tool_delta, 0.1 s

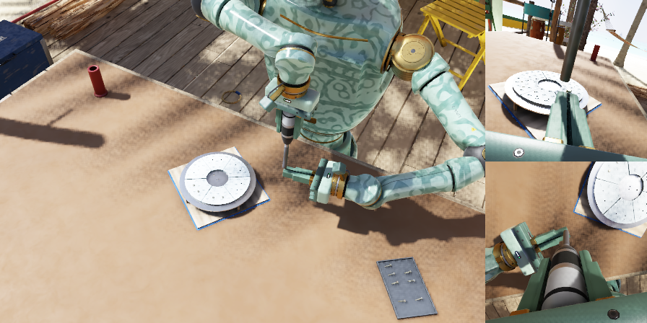R 108 700 723, 1 100 0, -87 1 50, 33. L 120 859 726, -93 7 37, 37 0 93, 2. Base. Camera 976, 0 75 66, 100 0 0

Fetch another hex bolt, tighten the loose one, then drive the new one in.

R494502505500500500490 L500500500500500500501
